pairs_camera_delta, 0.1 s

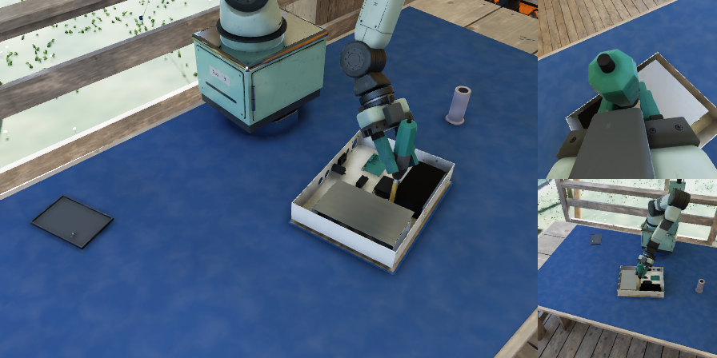R 263 -30 1049, 33 94 -5, -89 30 -34, 38. Camera 830, 0 -74 -68

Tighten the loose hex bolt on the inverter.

position x=+0 y=-1 z=+0 grip=-38
